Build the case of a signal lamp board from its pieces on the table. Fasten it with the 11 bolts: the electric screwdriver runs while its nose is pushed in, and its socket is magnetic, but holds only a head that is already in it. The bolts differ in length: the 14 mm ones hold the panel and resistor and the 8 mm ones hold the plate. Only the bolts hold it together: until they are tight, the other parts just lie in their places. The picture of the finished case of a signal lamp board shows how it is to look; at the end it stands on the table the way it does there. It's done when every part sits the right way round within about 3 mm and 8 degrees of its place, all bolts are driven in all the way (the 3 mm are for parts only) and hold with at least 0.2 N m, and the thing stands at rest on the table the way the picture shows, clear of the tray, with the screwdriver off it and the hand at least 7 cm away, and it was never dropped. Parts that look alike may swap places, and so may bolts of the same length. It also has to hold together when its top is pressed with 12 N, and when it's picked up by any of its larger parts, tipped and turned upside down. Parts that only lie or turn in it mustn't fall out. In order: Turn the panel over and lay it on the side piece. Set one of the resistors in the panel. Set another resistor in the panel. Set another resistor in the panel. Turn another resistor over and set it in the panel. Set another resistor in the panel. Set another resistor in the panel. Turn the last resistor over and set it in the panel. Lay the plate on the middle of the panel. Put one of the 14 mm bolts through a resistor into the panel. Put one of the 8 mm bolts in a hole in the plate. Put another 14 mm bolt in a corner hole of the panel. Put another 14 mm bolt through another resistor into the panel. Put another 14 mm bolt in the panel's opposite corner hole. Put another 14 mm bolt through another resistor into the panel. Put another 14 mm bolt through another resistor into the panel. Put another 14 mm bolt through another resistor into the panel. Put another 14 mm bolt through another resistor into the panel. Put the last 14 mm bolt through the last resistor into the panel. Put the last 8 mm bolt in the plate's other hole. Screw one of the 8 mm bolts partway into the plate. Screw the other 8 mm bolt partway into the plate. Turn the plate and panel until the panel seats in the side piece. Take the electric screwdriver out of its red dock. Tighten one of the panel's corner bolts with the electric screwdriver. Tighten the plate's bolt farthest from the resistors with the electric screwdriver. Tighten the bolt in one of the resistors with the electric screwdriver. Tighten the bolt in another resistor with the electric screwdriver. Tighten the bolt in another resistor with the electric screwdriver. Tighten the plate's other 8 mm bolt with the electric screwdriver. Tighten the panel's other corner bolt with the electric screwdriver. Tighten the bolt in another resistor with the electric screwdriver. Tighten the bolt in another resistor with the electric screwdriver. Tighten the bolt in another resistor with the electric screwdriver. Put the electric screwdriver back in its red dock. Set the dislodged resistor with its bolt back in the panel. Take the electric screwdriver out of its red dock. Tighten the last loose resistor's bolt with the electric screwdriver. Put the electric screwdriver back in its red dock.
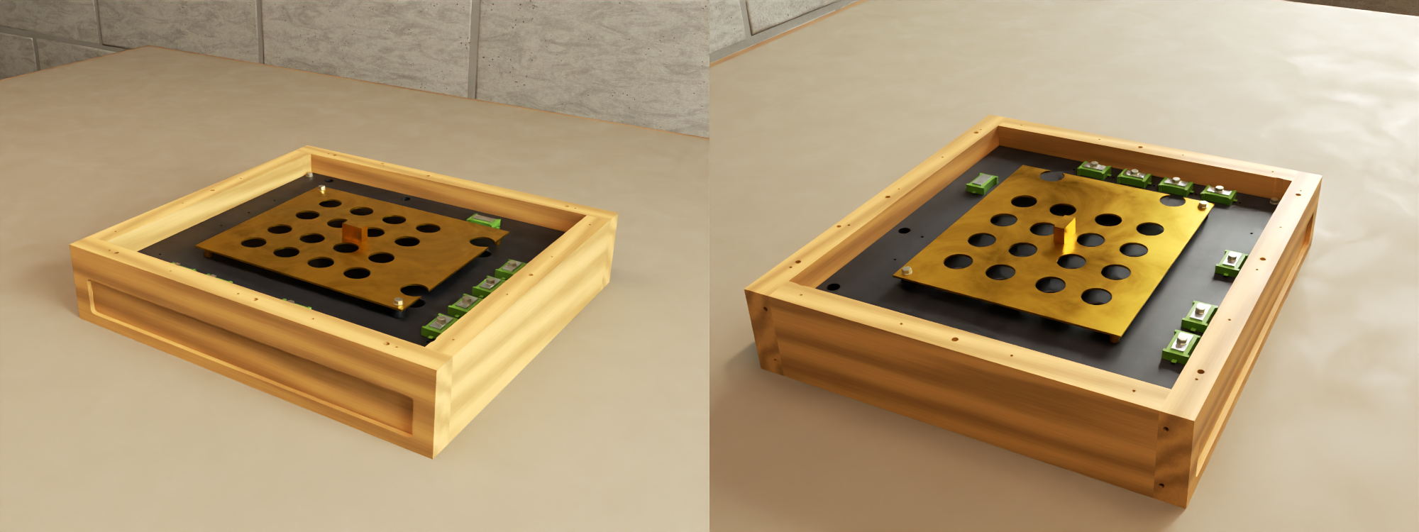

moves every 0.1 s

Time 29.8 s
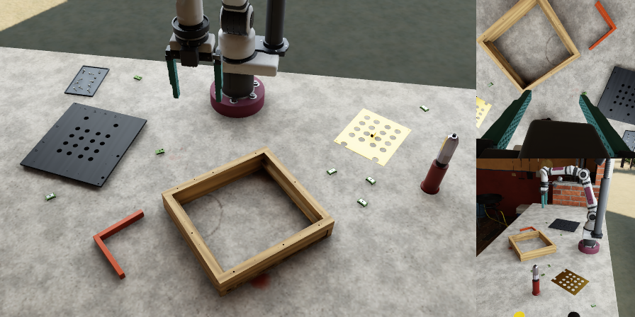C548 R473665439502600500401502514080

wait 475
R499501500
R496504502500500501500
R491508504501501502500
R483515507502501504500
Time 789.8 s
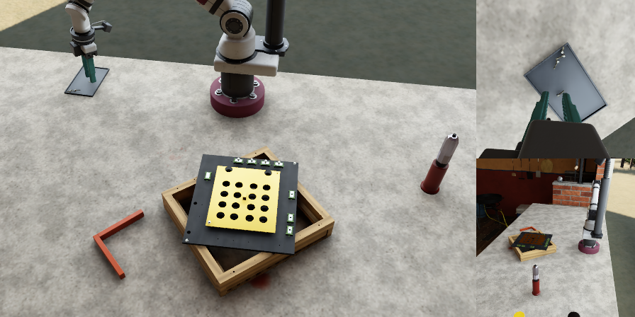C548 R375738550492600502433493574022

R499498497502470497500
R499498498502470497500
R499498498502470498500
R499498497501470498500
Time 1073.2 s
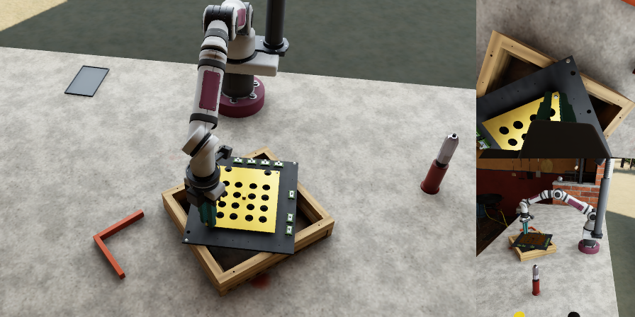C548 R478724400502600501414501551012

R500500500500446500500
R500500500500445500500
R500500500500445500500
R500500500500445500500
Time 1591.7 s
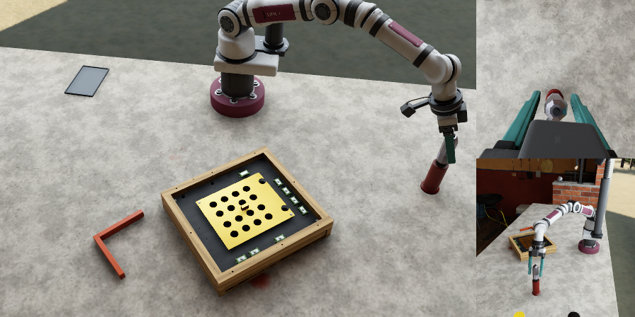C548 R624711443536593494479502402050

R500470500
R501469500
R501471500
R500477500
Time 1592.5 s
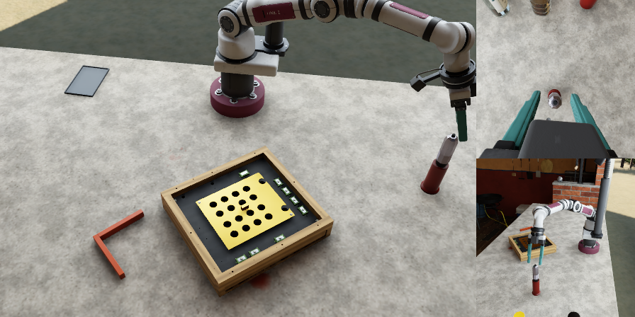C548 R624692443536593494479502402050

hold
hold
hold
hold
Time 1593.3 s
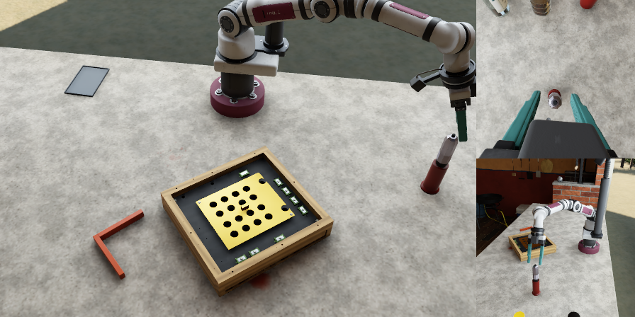C548 R624692443536593494480502402050

done
